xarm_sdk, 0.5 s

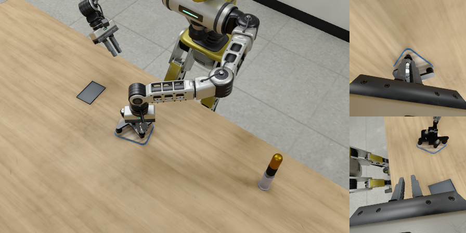R 350 -204 175, 1 62 -78, 100 -1 1, 18. L 543 93 86, -1 2 -100, 64 -77 -2, 11. Base. Camera 1108 647 1228, -49 -34 -80, -60 80 2
right.set_servo_cartesian([350.2, -204.2, 174.9, 179.6, -38.5, 89.9])
right.set_gripper_position(138)
left.set_servo_cartesian([542.7, 92.9, 86.2, -178.9, -0.4, 39.9])
left.set_gripper_position(83)
base.move(0.0, 0.0, 0.0)

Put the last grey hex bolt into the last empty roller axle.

right.set_servo_cartesian([350.1, -204.2, 174.9, 179.4, -38.8, 90.0])
left.set_servo_cartesian([542.7, 93.1, 83.3, -179.0, -0.5, 40.0])
left.set_gripper_position(0)
base.move(0.0, -0.1, 0.0)
